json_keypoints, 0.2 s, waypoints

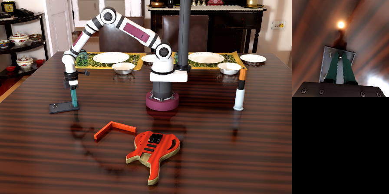R 48 -448 775, 0 0 -100, 87 50 0, 12. Camera 1430 4 1467, -90 -6 -42, -6 100 -1
{"arm": {"points": [47.6, -448.1, 895.0, 34.0, -455.7, 775.0, 61.7, -439.8, 775.1]}}

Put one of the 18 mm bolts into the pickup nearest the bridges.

{"arm": {"points": [47.6, -448.0, 893.3, 35.7, -454.7, 773.3, 59.9, -440.7, 773.3]}}
